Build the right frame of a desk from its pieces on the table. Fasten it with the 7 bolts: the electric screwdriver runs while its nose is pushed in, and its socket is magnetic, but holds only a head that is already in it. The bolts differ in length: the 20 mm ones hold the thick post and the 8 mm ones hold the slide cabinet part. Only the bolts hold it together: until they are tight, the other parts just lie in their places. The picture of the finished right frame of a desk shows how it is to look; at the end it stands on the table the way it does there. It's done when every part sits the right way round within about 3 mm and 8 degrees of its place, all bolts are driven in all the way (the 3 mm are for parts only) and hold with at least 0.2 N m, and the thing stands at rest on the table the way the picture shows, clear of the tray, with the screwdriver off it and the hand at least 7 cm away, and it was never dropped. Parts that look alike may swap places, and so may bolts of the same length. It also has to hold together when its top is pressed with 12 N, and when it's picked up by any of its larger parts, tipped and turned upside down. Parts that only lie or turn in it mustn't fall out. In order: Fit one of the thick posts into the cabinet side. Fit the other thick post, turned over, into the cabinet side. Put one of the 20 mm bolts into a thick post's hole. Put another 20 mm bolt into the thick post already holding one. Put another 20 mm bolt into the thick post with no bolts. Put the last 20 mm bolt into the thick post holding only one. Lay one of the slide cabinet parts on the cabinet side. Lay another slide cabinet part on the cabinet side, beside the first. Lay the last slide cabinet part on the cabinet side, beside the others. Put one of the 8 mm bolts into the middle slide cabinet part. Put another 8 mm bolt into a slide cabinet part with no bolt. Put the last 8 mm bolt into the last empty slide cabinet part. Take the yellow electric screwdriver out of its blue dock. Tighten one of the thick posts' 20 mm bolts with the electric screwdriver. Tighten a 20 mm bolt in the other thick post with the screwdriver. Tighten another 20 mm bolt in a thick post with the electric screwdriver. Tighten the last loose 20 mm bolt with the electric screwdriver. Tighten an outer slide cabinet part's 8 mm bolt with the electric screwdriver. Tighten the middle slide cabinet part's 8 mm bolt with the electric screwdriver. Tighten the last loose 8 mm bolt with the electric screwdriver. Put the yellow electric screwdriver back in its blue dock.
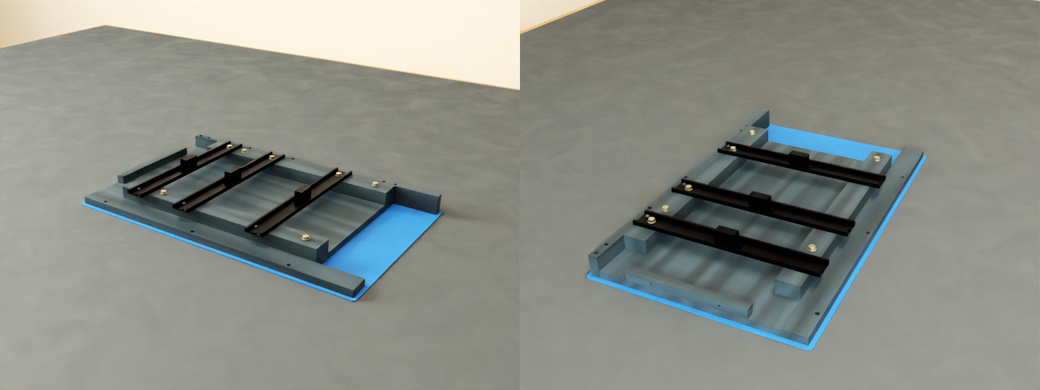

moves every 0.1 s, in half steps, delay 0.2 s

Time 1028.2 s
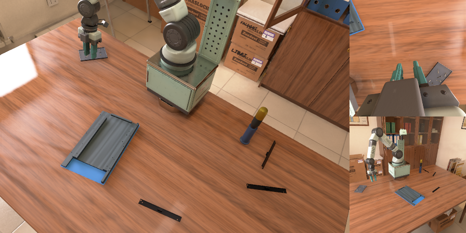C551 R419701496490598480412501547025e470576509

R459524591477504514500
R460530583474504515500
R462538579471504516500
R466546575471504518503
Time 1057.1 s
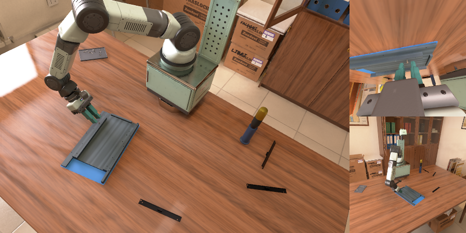C551 R441724415560577477535500594018e446608434

hold
hold
hold
hold
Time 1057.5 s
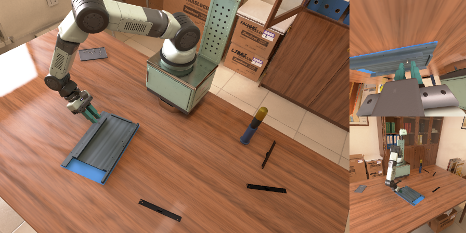C551 R441724415560577477535500594018e446608434

hold
hold
hold
hold
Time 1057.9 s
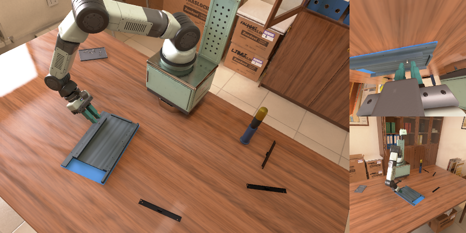C551 R441724415560577477535500594018e446608434

hold
hold
hold
hold
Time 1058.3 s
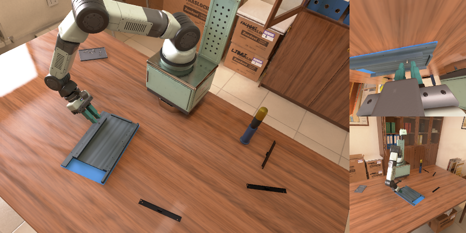C551 R441724415560577477535500594018e446608434

hold
hold
hold
hold
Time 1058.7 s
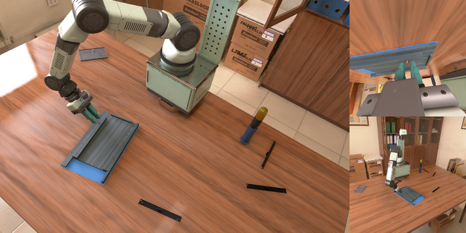C551 R441724415560577477535500594018e446608434

hold
hold
hold
hold
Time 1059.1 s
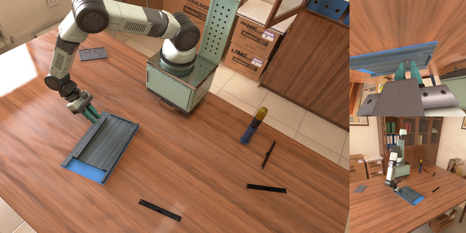C551 R441724415560577477535500594018e446608434

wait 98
R500498500
R499488502501502503500
R497472503502504505500
R496448505503506508500
R497426507504510510500
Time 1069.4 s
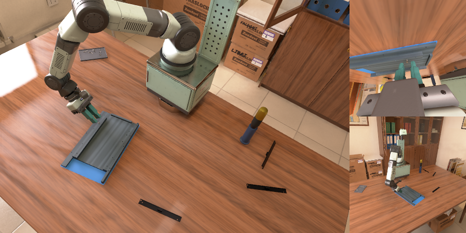C551 R441723415558578477536500593018e447605434

R495408513507514514500
R494400519508516517500
R492394525510520517500
R489394532510522517500
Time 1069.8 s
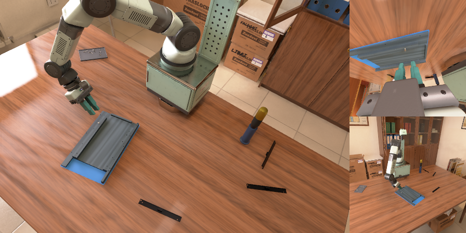C551 R440707417549583476544500590018e457587437

R485402539513524516500
R483406545513526516504
R482412553514530517500
R479418560516532518500
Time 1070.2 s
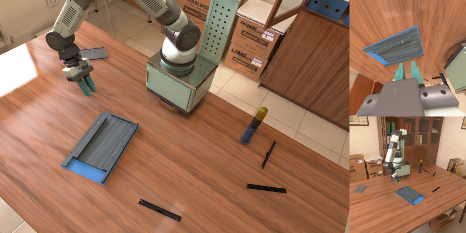C551 R438685424534591476558500581018e474569443

R478426567518534519500
R478434573519534517500
R472442581520538515500
R469454587522540514500
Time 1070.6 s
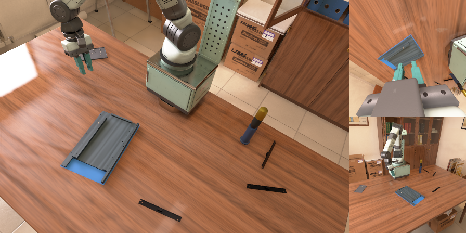C551 R433668438516597481576500565022e488558450

R464462594525542513503
R461472596526542511500
R459482596525542508500
R459494596524540506497
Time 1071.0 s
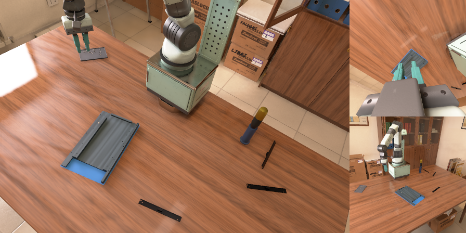C551 R426659456502600494592500540023e493556454

R459504596524538506500
R459512596524538504500
R458520599525536502500
R457526597522534500500
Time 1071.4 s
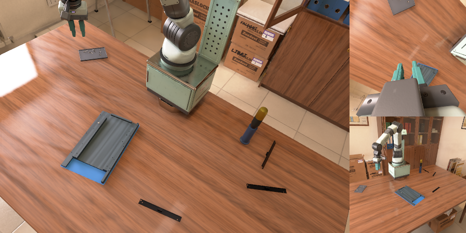C551 R418658477499599511599500511022e485560450

R459532596522532500500
R464538595522532499500
R468546591521530496500
R470552591519530495505
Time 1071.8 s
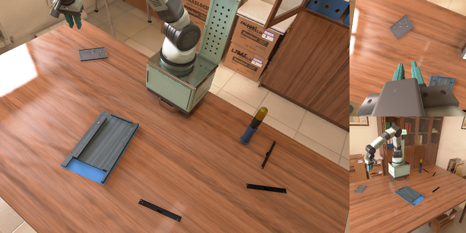C551 R409663497504596527599500486022e469571447

R473556589519528495500
R476562588519526495500
R480570583520526493497
R482576577518524493500
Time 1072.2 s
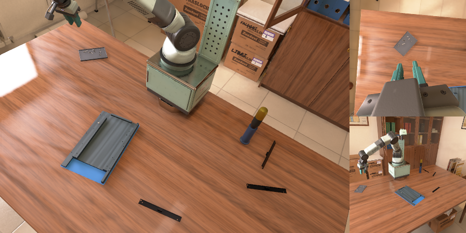C551 R403674516514591538594500465027e451588450

R485582570519522491500
R490586563517522490500
R493588551517520492500
R495592543517518492500
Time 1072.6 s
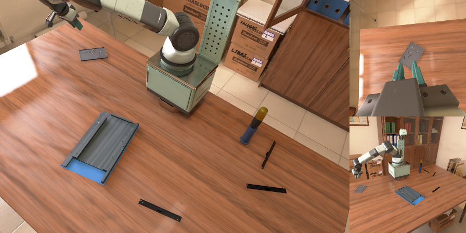C551 R400691532528584547586500449024e438610457

R496596531515516491500
R499598523513514490500
R499586517510510491500
R498568510509508495500
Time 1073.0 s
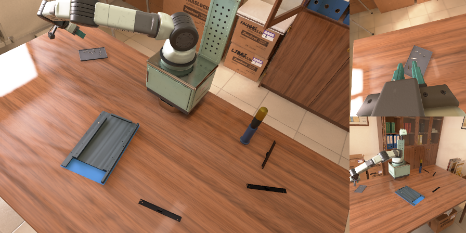C551 R399710540540576551579500438024e432634464

R498544504505504498500
R499524502
hold
R500502500
